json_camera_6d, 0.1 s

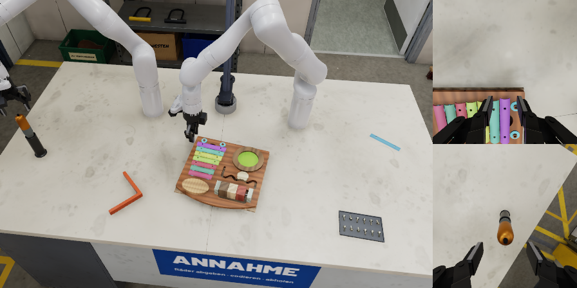R -728 -128 1247, -1 66 75, -94 26 -23, 70. L -92 -41 1397, -2 65 76, 28 -72 63, 41. Camera 1103, 0 -66 -75
{"right": {"position": [-0.728, -0.128, 1.247], "rotation": [0.345, 0.709, -0.615, -0.939, 0.257, -0.230], "gripper": 0.070}, "left": {"position": [-0.092, -0.041, 1.397], "rotation": [-0.959, -0.225, 0.171, 0.282, -0.725, 0.629], "gripper": 0.041}}

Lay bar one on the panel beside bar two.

{"right": {"position": [-0.728, -0.128, 1.247], "rotation": [0.345, 0.709, -0.615, -0.939, 0.257, -0.230], "gripper": 0.070}, "left": {"position": [-0.092, -0.043, 1.394], "rotation": [-0.959, -0.225, 0.172, 0.283, -0.724, 0.629], "gripper": 0.065}}
